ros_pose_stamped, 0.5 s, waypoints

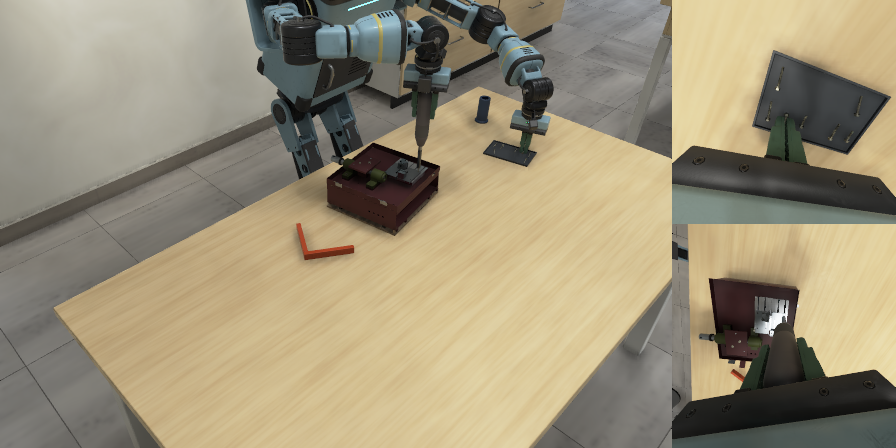R 524 -189 1050, 1 0 -100, 87 49 0, 36. L 605 276 775, 0 0 -100, -95 -32 0, 2. Base. Camera 1332 -1324 1768, -55 55 -62, 71 70 0
right_pose: {position: {x: 0.5241, y: -0.1891, z: 1.0496}, orientation: {x: 0.507, y: 0.862, z: 0.001, w: 0.002}}
right_gripper: {position: 0.0360}
left_pose: {position: {x: 0.6053, y: 0.2757, z: 0.7750}, orientation: {x: 0.811, y: -0.585, z: 0.000, w: 0.001}}
left_gripper: {position: 0.0016}
base: {forward: 0.0000, left: 0.0000, turn_left: 0.000}

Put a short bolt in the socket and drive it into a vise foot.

right_pose: {position: {x: 0.5238, y: -0.1915, z: 1.0514}, orientation: {x: 0.507, y: 0.862, z: 0.001, w: 0.002}}
right_gripper: {position: 0.0000}
left_pose: {position: {x: 0.6048, y: 0.2758, z: 0.7741}, orientation: {x: 0.811, y: -0.585, z: 0.000, w: 0.002}}
left_gripper: {position: 0.0000}
base: {forward: -0.0001, left: 0.0001, turn_left: 0.000}
